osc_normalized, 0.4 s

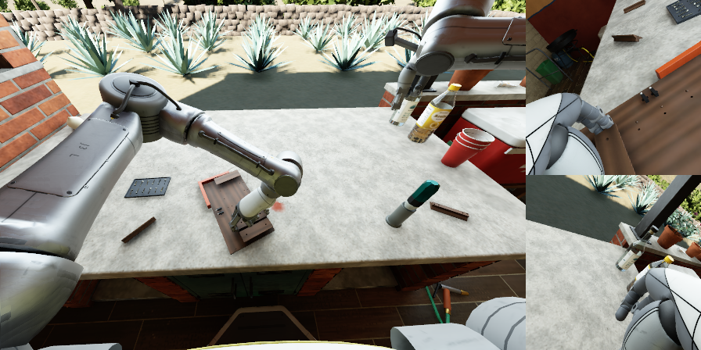R 622 -414 317, 0 0 -100, 76 -65 0, 30, tips 14 19 123, 16 83 123, 7 47 80, -11 44 71. L 438 22 26, 8 0 -100, 46 -89 3, 98, tips 9 6 134, 26 -108 136, 7 -108 136, -11 -47 60. Base. Camera 135 -6 544, 69 -3 -72, -4 -100 0

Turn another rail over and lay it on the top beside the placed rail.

[0.000, 0.000, 0.000, 0.000, 0.000, 0.000, 0.42, 0.000, 0.000, 0.000, 0.000, 0.000, 0.000, 0.000, 0.000, 0.000, 0.000, 0.000, 0.000, 0.000, 0.000, 0.000, 0.000, 0.000, 0.000, -0.60, 0.000, 0.000, 0.000, 0.000, 0.000, 0.000, 0.000, 0.000, 0.000, 0.000, 0.000, 0.000, 0.000, 0.000, 0.000]
